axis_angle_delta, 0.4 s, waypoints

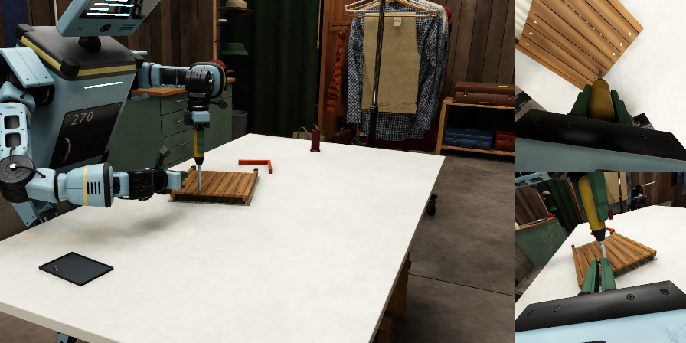R 506 -49 874, -3 99 -15, 100 3 0, 6. L 510 38 941, 0 0 -100, 70 -71 0, 34. Base. Camera 1361 -1259 1328, -43 86 -29, 89 45 2

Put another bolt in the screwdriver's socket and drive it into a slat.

right position: -0.1 -0.6 -0.1; rotation: -1.00 -0.08 -0.01 0.9; gripper: 0.0
left position: 0.0 0.0 0.1; gripper: 2.5
base: 0.0 0.0 0.0
